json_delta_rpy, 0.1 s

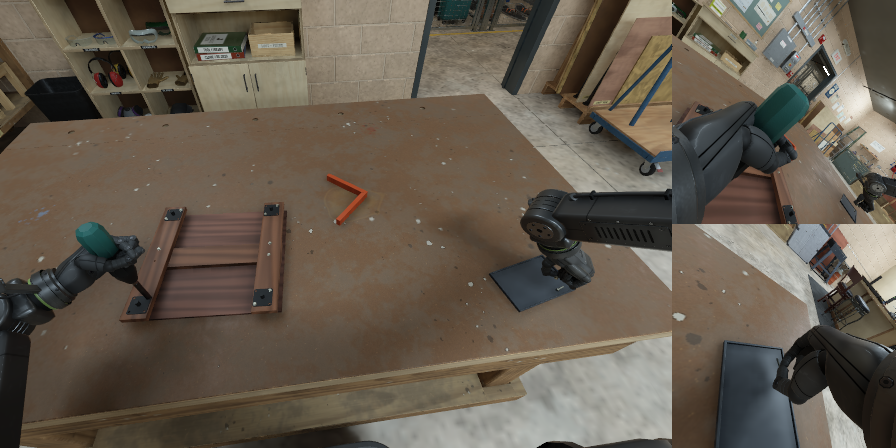R 404 -506 30, 0 0 -100, -40 -92 0, 0, tips 15 34 90, 16 45 91, 6 37 56, -9 35 50, -18 34 45. L 462 271 185, 0 -100 -3, -100 0 -4, 0, tips 10 -37 97, 18 -23 95, 6 -33 65, -8 -32 64, -19 -31 62. Base. Camera 129 -11 587, 65 -8 -76, -12 -99 0

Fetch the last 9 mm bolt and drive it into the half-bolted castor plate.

{"right": {"position": {"x": -1.3, "y": 1.3, "z": 0.3}, "rotation": {"roll": 0.0, "pitch": 0.1, "yaw": 3.3}}, "left": {"position": {"x": 5.3, "y": -8.1, "z": -3.1}, "rotation": {"roll": 2.7, "pitch": 2.1, "yaw": 0.0}}}
